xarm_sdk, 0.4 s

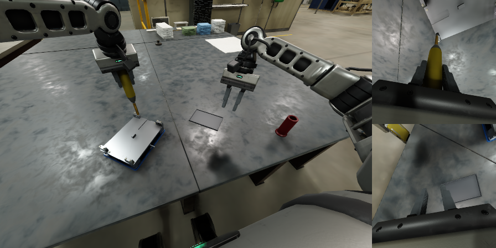R 425 -298 154, -23 27 -94, 76 65 0, 30. L 598 47 219, 31 5 -95, -18 98 -1, 34. Base. Head -18 47. Camera 115 -25 460, 65 -21 -73, -31 -95 0
right.set_servo_cartesian([425.3, -297.8, 153.9, 179.9, -20.5, 130.4])
right.set_gripper_position(230)
left.set_servo_cartesian([598.1, 47.4, 219.5, -179.6, 18.5, -169.6])
left.set_gripper_position(260)
base.move(0.0, 0.0, 0.0)
head.move(-18.2, 46.9)

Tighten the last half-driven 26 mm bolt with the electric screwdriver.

right.set_servo_cartesian([425.7, -297.7, 153.6, 180.0, -20.5, 130.4])
left.set_servo_cartesian([598.1, 47.4, 228.4, -179.7, 18.4, -169.7])
left.set_gripper_position(0)
head.move(-18.1, 46.9)
